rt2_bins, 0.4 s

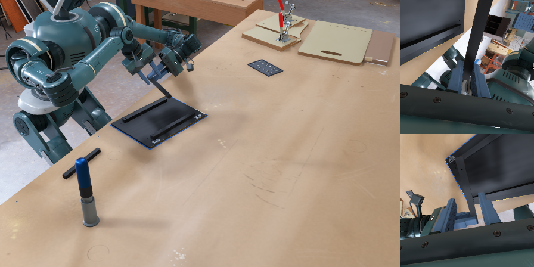R 391 30 199, 25 43 -87, -43 -75 -50, 40. L 336 108 144, -43 -75 -50, -25 -43 86, 15. Base. Camera 1249 -1188 991, -39 72 -58, 87 48 2

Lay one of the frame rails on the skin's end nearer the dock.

0 132 133 118 128 128 128 163 128 128 128 128 128 128 255 128 128 128
